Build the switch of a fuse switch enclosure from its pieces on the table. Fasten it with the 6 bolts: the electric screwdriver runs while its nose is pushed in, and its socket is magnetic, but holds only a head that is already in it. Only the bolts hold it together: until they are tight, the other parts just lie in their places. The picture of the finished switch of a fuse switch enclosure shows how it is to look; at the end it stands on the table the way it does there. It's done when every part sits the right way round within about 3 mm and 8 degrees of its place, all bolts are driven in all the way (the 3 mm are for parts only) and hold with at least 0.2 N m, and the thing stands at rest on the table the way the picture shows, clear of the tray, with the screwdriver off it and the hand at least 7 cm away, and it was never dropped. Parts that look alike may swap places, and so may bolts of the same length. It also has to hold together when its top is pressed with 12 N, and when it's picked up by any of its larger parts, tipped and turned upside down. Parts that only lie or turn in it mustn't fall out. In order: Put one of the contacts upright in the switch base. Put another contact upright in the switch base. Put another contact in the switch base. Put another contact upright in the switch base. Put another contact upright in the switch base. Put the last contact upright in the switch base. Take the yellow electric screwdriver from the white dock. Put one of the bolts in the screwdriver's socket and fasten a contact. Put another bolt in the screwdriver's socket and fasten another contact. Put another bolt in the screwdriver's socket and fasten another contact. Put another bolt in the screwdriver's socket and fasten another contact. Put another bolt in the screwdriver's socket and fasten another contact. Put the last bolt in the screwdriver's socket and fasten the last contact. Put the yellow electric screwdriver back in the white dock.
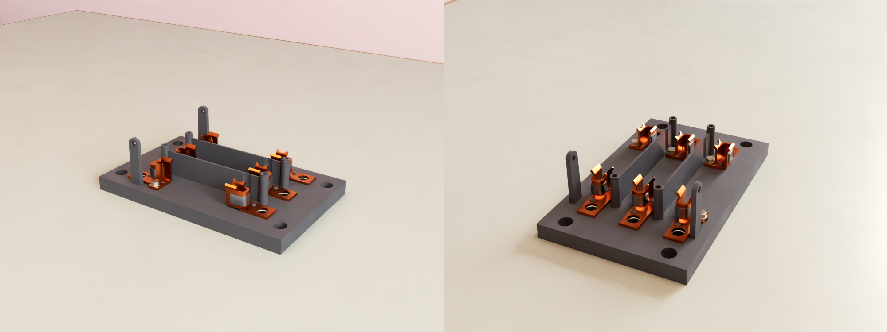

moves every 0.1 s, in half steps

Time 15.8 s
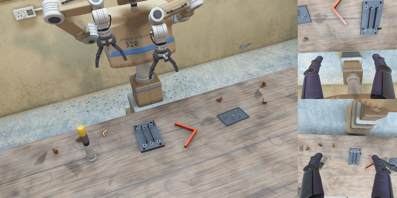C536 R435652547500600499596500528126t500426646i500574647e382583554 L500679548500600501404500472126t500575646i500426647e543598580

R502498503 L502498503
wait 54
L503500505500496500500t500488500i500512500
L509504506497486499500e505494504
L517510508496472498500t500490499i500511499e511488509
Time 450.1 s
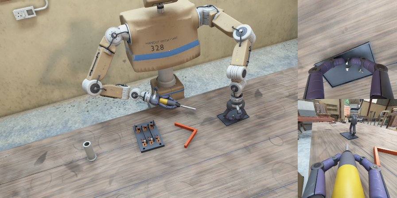C536 R512734549594527478478499403026t500478646i500521646e402687547 L590749521500600501400500501014t500515630i500485631e605644561

R506502508
hold
hold
hold
Li500499500
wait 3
Lt500498500i500502500
Li500502499
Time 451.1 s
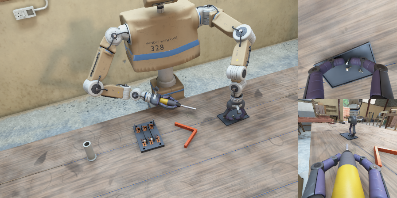C536 R512735549594526477476499403026t500478646i500521646e403689549 L590749521500600501400500501012t500514630i500486630e605645561

Lt500497499i500505498
L499498506t500497499i500505498
hold
Lt500498499i500503499
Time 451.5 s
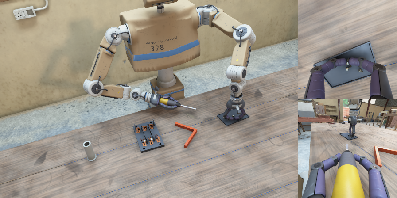C536 R512735549594526477476499403026t500478646i500521646e403689549 L590749521500600501400500501004t500511629i500491628e605645561

hold
Lt500498500i500502500
Li500502500
Lt500498500i500502500
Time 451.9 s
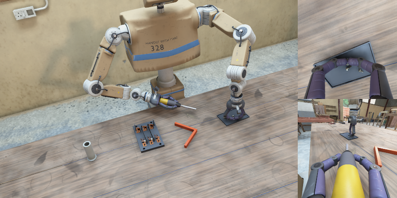C536 R512735549594526477476499403026t500478646i500521646e403689549 L590749521500600501400500501000t500509628i500493628e605645561

Lt500498500i500502500
Lt500499501i500500501
Lt500499500i500502500
L501500502t500499499i500503499
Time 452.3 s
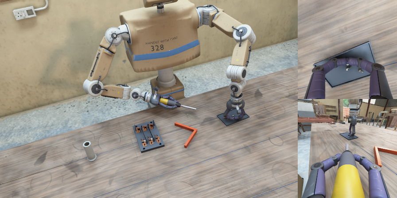C536 R512735549594526477476499403026t500478646i500521646e403688549 L590749521500600501400500501000t500508629i500493629e605644561

Lt500498499
L499498503i500504498
L499492503
L496486505500496500500
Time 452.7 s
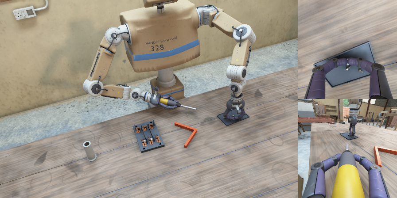C536 R512735549594526477476499403026t500478646i500521646e403689549 L590749521500600501400500501000t500508629i500493629e605644561

L487480509500486500500t500497499
L472480516500470500500
L449486527500446500500
L429492538500426500500
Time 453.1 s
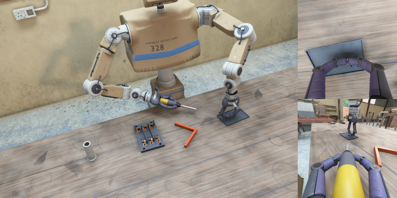C536 R512735549594526477476499403026t500478646i500521646e403688549 L582746525500600500404500473000t500508629i500493629e606643562

L418496543500414500500
L416496544500410500500
L415496543500408500500
L419498540500410500500
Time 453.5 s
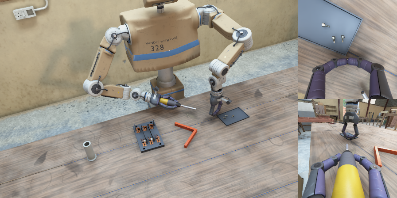C536 R512735549594526477476499403026t500478646i500521646e403688549 L565745533500600500438499421000t500508629i500493629e603648561

L424502537503418501500
L439506531503434501500
L461514521500458500500
L482518512500478500500
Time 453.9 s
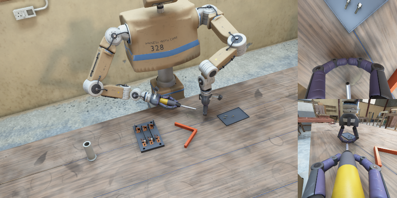C536 R512735549594526477476499403026t500478646i500521646e403688548 L554747538500600500473500404000t500508629i500493629e597655560

L493516504
L499510503
L501504502
Li500505498
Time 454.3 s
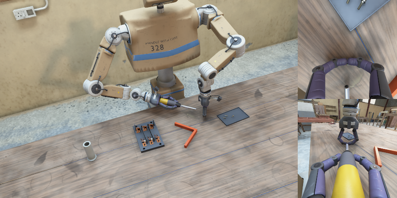C536 R512735549594526477476499403026t500478646i500521646e403688548 L553750538500600501476500403000t500508629i500493629e595656560

hold
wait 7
Li500505497
hold
hold
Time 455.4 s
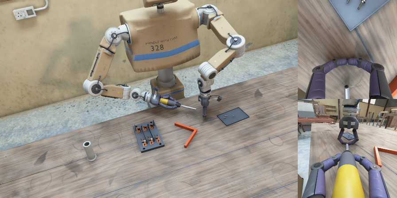C536 R512735549594526477476499403026t500478646i500521646e403688549 L553750538500600500476500403000t500508629i500493629e595656560

hold
R504500499491498504500
R509504499479494505500
R517510496461490510500
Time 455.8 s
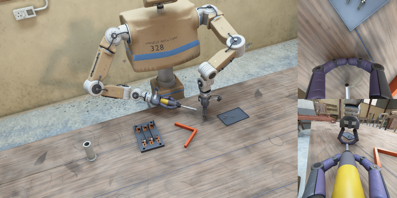C536 R513735549594526476478492403026t500478646i500521646e404689548 L553750538500600500476500403000t500508629i500493629e595656560

R523516494444486514500
R528518491441486516500
R529516493451488514500
R523510494470492508500e531508489
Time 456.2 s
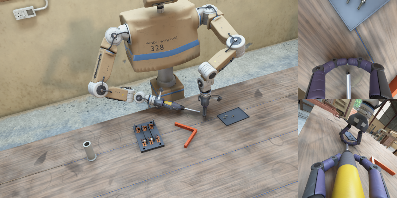C536 R518739547594525476489455411026t500478646i500521646e410692548 L553750538500600500476500403000t500508629i500493629e595656560

R517506496486496505500
hold
L501498502
hold
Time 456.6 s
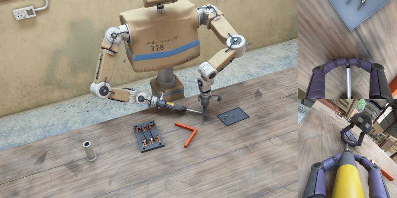C536 R520741546594525476491450414026t500478646i500521646e412692546 L553750538500600501476500403000t500508629i500493629e595656560

hold
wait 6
Li500506497
hold
Lt500498500
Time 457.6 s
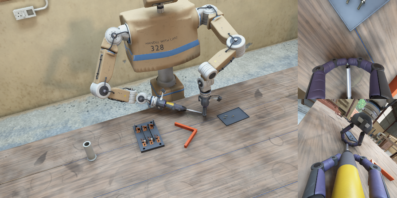C536 R520741546594525476491450414026t500478646i500521646e412692546 L553750538500600501476500403000t500508629i500493629e595656560

hold
R502496503
R507496503 L502500503t500498499
R508498502 L502502503
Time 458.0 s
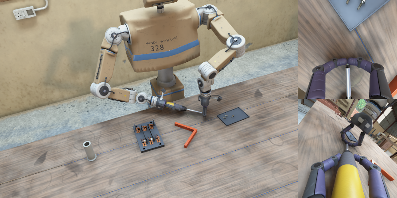C536 R520740546594525476491450414026t500478646i500521646e413692546 L553750538500600501476500403000t500508630i500493630e595656560

R507498500
R507498500 Li500505497
R507498500
R506498501509502499500
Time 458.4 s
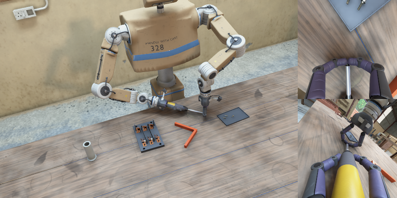C536 R522741546594525476491450414026t500478646i500521646e414693546 L554750538500600500476500403000t500508629i500493629e595656560

R506498501532508493500
R507498503542510491500
R505498504521506495500
R504496502509502499500
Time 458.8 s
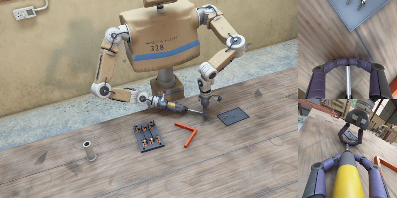C536 R522741546594526476485468407026t500478646i500521646e413694548 L554750538500600500476500403000t500508629i500493629e595656560

R504496499527506494500
R503496498539510490500
R504496499521506495500
R503496501509502499500e506498494
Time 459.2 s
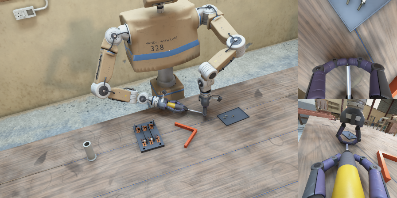C536 R522741546594526476480485403026t500478646i500521646e412694548 L554750538500600500476500403000t500508629i500493629e596656560

R504496502527506494500
R505496504539510490500
R503496505521506495500
R504496502509502499500
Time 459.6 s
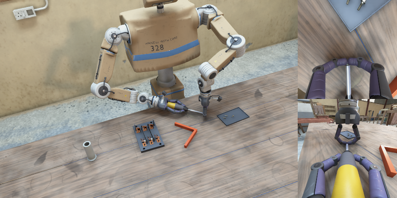C536 R522741546594526477475502403026t500478646i500521646e412694549 L554750538500600500476500403000t500508629i500493629e596656560

R506498501527506494500
R504498499539510490500
R504498502520506494500
R504496502508502497500
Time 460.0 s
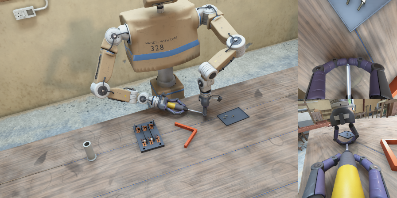C536 R522741546594526477471520406026t500478646i500521646e411694550 L554750538500600500476500403000t500508629i500493629e596656560

R504496502527508494500e503500498
R504496502539510490500
R504496502521504495500
R504498502509502499500
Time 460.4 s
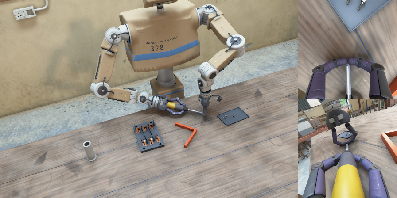C536 R523741546594526477469537412026t500478646i500521646e411694550 L554750538500600500476500403000t500508629i500493629e596656560

R504496502527508494500
R502496503539510490500
R502498503521504495500
R503498501500500500500i500467484 L498502504
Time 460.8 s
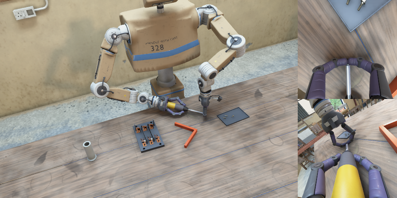C536 R523741546594527478467552421026t500479646i500521646e410694551 L554750538500600500476500403000t500508629i500493629e596656560

R504498502494498502500
hold
hold
hold
R503496501498500501500
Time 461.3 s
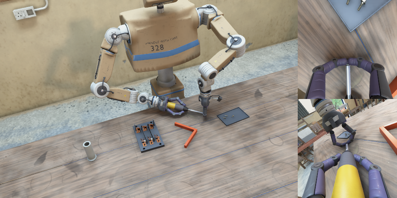C536 R523741546594526478467550420026t500478646i500521646e410694551 L554750538500600500476500403000t500508629i500493629e596656560

R503496501477494506500
R502498499456488510500e510496486
hold
R503498501492498503500
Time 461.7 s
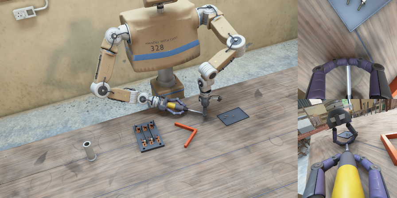C536 R522741546594526478470532410026t500478646i500521646e411694549 L554750538500600500476500403000t500508629i500493629e596656560

R503496501482496505500 L498500504
R503496501459490511500
hold
R504496502492498503500
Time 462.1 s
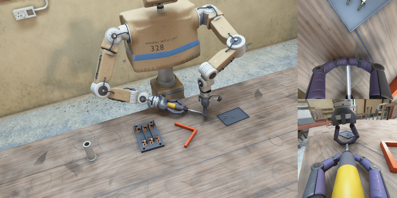C536 R522741546594526477473515405026t500478646i500521646e412694549 L554750538500600500476500403000t500508629i500493629e595656560

R505496504483496504500
R506496508461490510500
hold
hold
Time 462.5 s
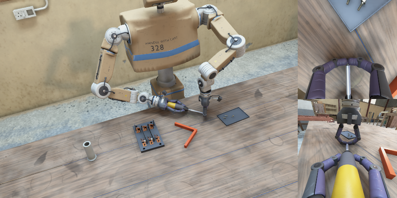C536 R523741546593526476476497403026t500479646i500521646e412694549 L554750538500600500476500403000t500508629i500493629e595656560

R503496505482494505500
R503496505461490510500e511496488
hold
R504496502491496501500
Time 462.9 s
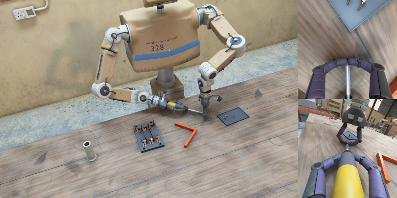C536 R523741546593526475480480404026t500478646i500521646e413694548 L554750538500600500476500403000t500508629i500493629e595656560

R503496501483494504500
R502498499461488510500
R502498499 L499502503
hold
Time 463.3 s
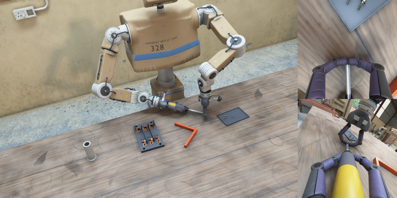C536 R523741546594526476486463408026t500478646i500521646e414693547 L554750538500600500476500403000t500508629i500493629e595656560

R501496502483496504500
R501496502461490510500
Rt500522491
R500498500494498502500
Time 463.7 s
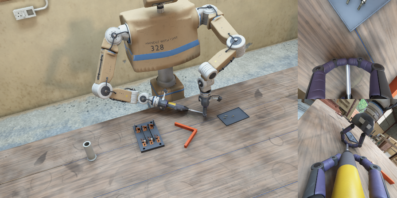C536 R523741546594525476492447415026t500478646i500521646e414693546 L554750538500600500476500403000t500508629i500493629e595656560

R499498503506502498500
hold
R501496502
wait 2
Lt500499500i500503499
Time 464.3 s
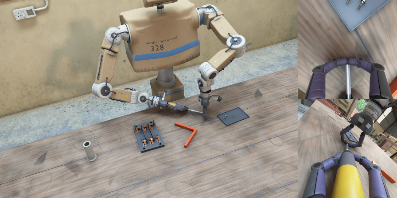C536 R523741546594525475491450414026t500478646i500521646e414693547 L554750538500600500476500403000t500508629i500493629e595656560

L499498503t500501500i500501500
L501496504t500502500i500498500
L501494502t500504500i500495500
L504488502t500507501i500492500
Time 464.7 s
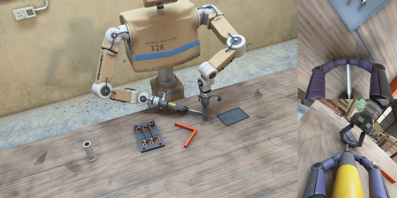C536 R523741545594525475491450414026t500478646i500521646e414693547 L554750538500600501476500403003t500510629i500491629e596656560

L508480502i500493501
R498494504 L513472501e511474498
R496488505 L516466499i500498501e512460497
R493480504 L516468499
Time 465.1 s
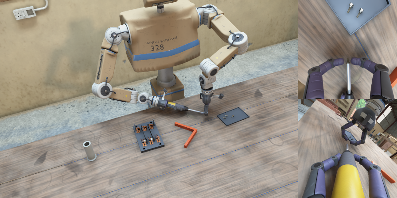C536 R522740546594525475491450414026t500478646i500521646e414693547 L556745538500600500476500403015t500516630i500485630e598651559

R489472505 L512476499
R489472505 L506486501
R492476506
R495484503
